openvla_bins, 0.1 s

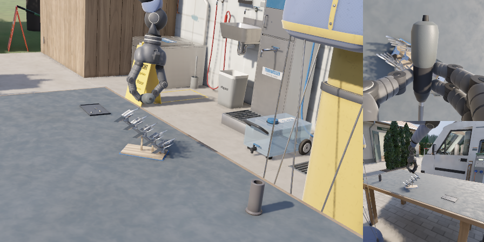R -127 -88 1603, -15 98 13, -95 -11 -29, 25, tips 0 -25 177, 15 22 177, -15 22 177. Base. Camera 657, 8 -94 -32

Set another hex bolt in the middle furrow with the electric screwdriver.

133 126 142 135 103 124 16 128 128 128 128 128 128 128 128 128 128 128 128
